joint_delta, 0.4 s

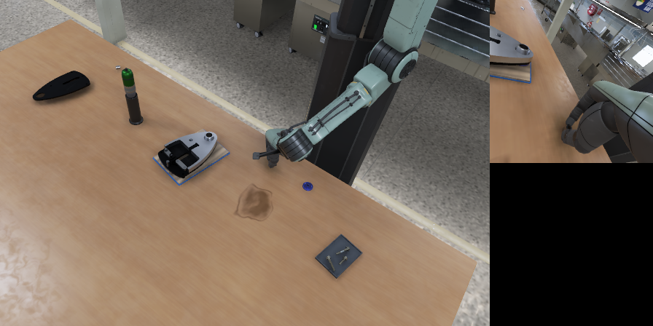R joints 46 -11 81 -34 -93 126, 141 -243 22, -6 -1 -100, -97 -22 6, 1, tips 20 41 148, 22 69 150, 8 53 80, -13 50 71. Torso joints 844. Base. Camera 973 -292 998, -63 -3 -77, -13 99 7

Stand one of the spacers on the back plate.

R499494535490481476499t501505499i501494498m500500500r500500500 B500500500
